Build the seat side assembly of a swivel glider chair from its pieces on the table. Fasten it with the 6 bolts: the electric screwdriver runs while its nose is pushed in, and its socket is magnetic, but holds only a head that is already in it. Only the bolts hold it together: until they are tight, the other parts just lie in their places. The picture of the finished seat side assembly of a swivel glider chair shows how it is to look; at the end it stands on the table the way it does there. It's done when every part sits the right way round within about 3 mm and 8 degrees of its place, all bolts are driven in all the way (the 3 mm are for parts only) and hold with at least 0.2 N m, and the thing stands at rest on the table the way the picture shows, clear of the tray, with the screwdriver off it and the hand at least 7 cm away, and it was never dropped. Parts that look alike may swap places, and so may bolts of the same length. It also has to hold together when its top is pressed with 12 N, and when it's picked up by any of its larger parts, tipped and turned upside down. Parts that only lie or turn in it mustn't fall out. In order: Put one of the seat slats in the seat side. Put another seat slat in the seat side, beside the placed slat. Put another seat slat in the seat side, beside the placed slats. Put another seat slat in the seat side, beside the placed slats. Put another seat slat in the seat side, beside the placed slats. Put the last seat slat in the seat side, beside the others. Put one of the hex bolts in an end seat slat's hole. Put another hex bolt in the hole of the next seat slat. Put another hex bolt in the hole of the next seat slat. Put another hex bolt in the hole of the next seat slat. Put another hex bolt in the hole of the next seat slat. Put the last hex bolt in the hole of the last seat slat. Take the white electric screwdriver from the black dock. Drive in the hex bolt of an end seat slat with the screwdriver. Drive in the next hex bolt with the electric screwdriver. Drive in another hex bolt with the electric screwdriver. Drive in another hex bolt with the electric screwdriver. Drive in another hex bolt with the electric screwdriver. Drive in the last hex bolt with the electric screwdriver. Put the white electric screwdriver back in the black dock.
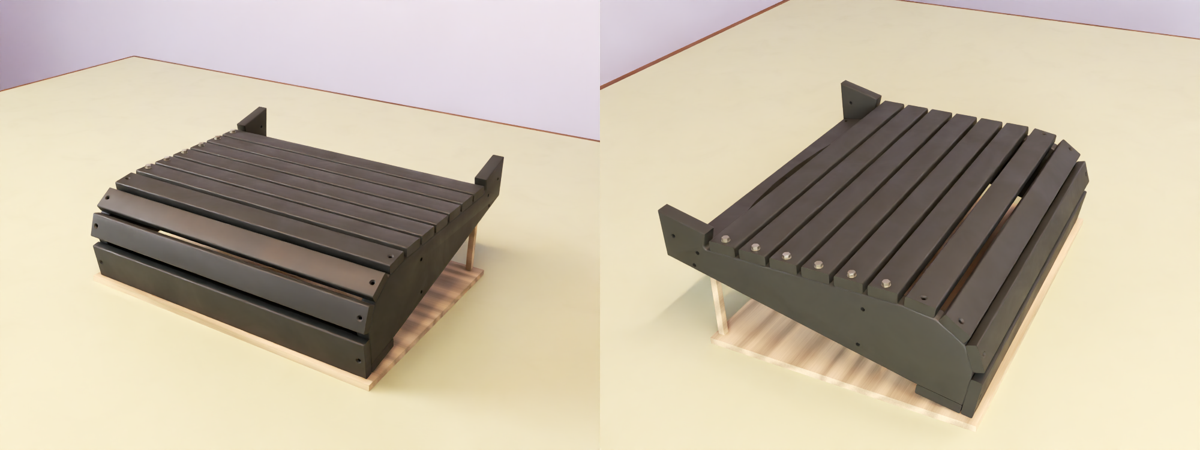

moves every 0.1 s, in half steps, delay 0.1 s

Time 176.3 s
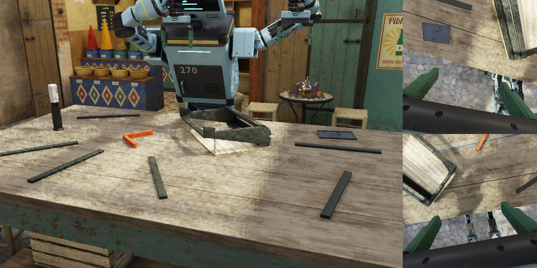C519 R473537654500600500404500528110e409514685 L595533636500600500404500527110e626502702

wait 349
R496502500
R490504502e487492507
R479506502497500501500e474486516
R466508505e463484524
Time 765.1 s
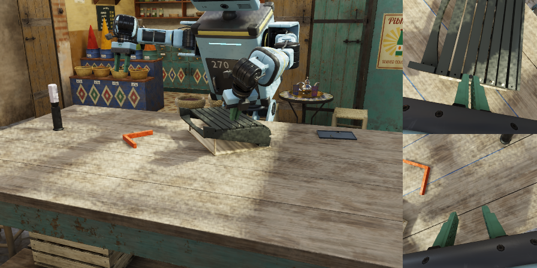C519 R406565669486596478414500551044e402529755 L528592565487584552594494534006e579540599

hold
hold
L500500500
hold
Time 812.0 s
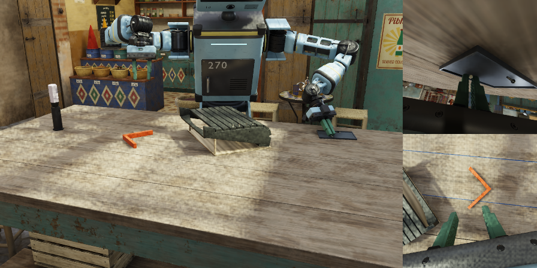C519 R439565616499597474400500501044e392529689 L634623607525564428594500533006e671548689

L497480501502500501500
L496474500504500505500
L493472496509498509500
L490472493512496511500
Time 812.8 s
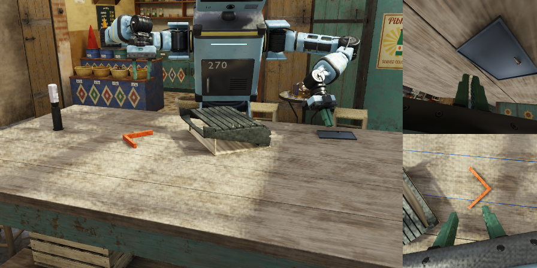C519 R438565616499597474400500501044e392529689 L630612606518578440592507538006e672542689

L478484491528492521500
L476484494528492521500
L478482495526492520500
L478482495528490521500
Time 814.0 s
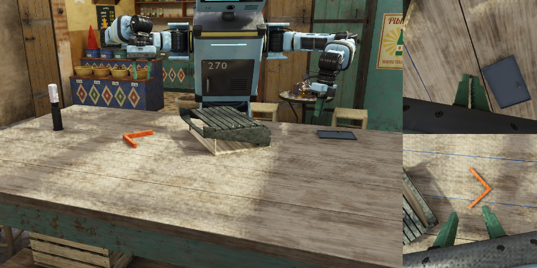C519 R438565616499597474400500501044e392529689 L615600601485599500576512564006e661536669

L476480494531490514500
L478478495529490513500
L479478494530490511500
L480480494529492510500
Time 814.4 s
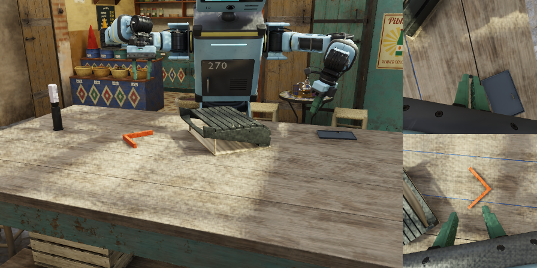C519 R438565616499597474400500501044e392529689 L610596600473594521569504572006e654537661

L482480495527492509500
L485484494522492509500
L488488496517494506500
L490492497513498505500e477496484
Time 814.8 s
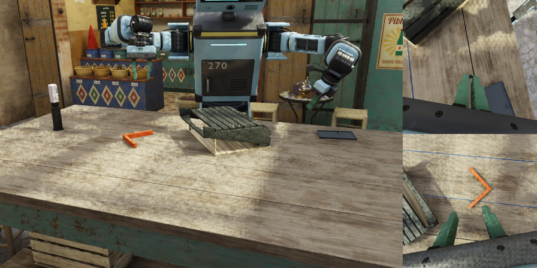C519 R438565616499597474400500501044e392529689 L606592599465586536565495576006e646538654

L494494499508498502500
L496496498
L500496500502500501500
L500500500
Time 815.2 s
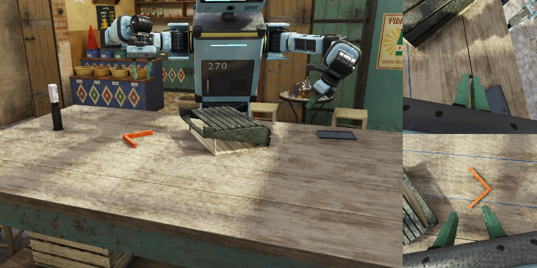C519 R438565616499597474400500501044e392530688 L605591599463584540564492576006e642537651

hold
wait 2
B500500499
B502500493
B505500480
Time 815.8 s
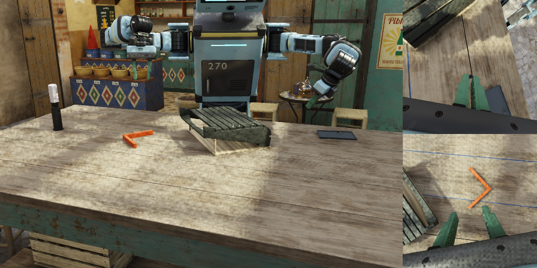C519 R438565616499597474400500501044e392530689 L604591599463584541565491576006e642537651

B508500465
B511500452
B514500442
B516499435
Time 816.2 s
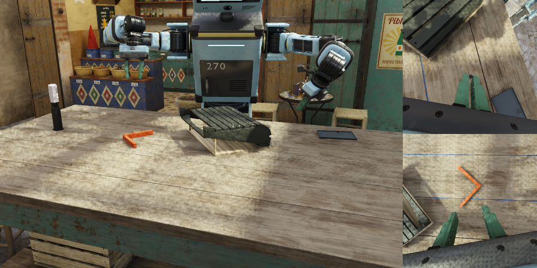C519 R427565622497597474401499511044e388530699 L591591589467584544572491569006e633537637

B517499430
B517499429
B516499431
B515499435
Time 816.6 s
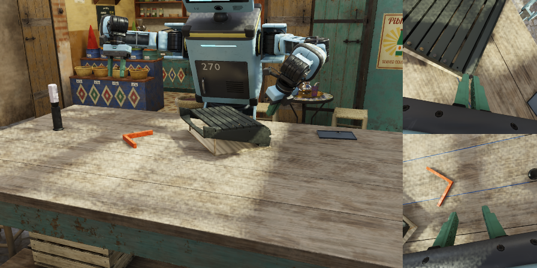C519 R404565639491597475405500531044e382530723 L557591572478584550585491553006e609537611

B514500442
B511500452
B508500464
B505500478
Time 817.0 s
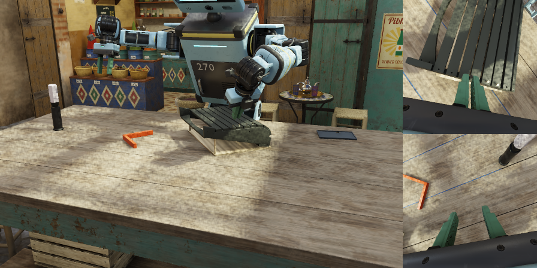C519 R388565658487597477412500548044e382530744 L527591564487584553593491537006e584537593

hold
hold
hold
hold
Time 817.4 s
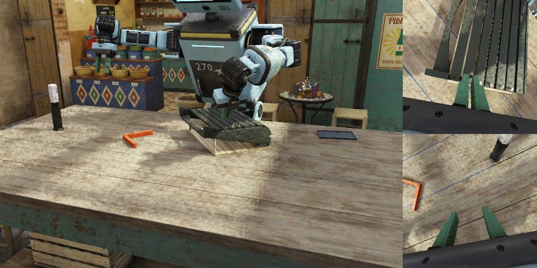C519 R386565662486597478414500551044e382530748 L520591564489584554594491533006e579537590

hold
L500500500
hold
hold
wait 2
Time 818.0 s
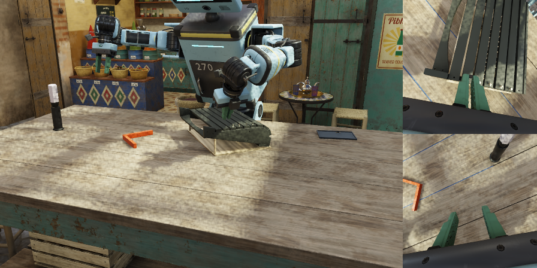C519 R386565662486597478414500551044e382530748 L521591564489584554594491533006e579537590

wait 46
L500506500
L501512498499500502500
L504518497498500504500
L504522497498498504500
L504524497498498504500
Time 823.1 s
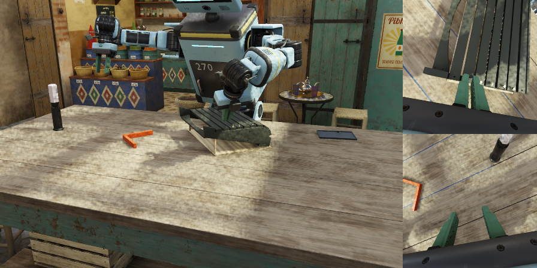C519 R386565662486597478414500551044e382530748 L521593563488584553594493533006e580539590

L502520496498500504500
L501516498
L500510500
L500504500
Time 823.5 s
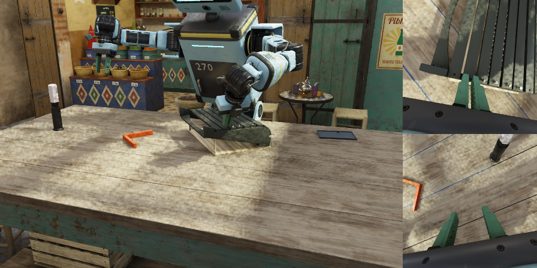C519 R386565662486597478414500551044e382530748 L521597563486584552594495534006e581541590

hold
L501502498
hold
hold
L500502500
